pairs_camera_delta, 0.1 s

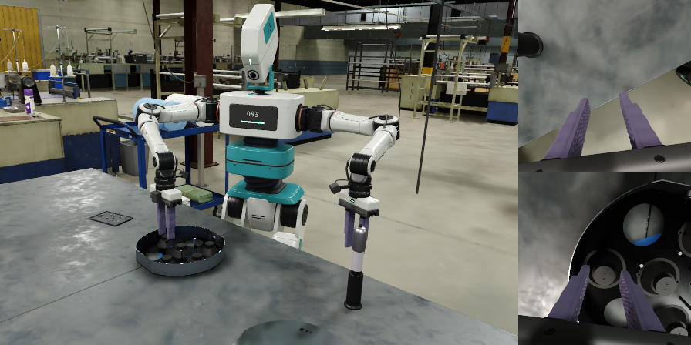R -320 210 1448, -3 96 27, 70 21 -68, 45. L 291 226 1275, -2 97 26, -46 -24 85, 45. Base. Camera 1409, 3 -96 -27

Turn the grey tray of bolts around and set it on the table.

R: position x=+2 y=-23 z=-7 rotation rx=-0.1 ry=+0.0 rz=+0.0 | L: position x=+0 y=+0 z=+0 rotation rx=-0.1 ry=+0.0 rz=+0.0 | base forward=+0 left=+0 turn_left=+0.0
